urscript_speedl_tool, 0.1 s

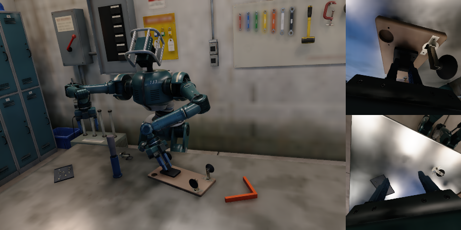R -530 494 1339, 0 100 0, 97 0 26, 78. L -90 631 1083, 40 87 -30, 61 0 79, 25. Base. Camera 677, -3 32 95, 100 10 0

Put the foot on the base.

speedl(in_tool([0.000, 0.000, 0.000, 0.00, 0.00, 0.00]), a=5) # right
rq_move(75) # right
speedl(in_tool([0.003, -0.002, 0.006, 0.00, 0.00, 0.00]), a=5) # left
rq_move(255) # left
set_base([0.000, 0.000, 0.00])
